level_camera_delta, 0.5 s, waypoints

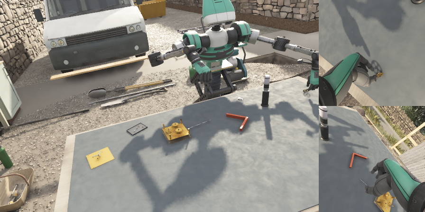R 201 571 1275, 0 100 0, 57 0 -82, 28, tips 15 17 124, 15 76 125, 6 43 74, -10 40 66, -21 39 60. L 895 749 1390, 8 85 53, 18 -53 83, 5, tips 15 -32 124, 15 -61 126, 7 -43 75, -10 -40 66, -21 -39 60. Base. Camera 1563, -7 47 88, 99 14 0

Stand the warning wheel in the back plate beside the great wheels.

R500500500t500500500m500501500r500500500l500500500 L503520514501500499501t500500500i500500500m500500500r500500500l500500499 B500500500
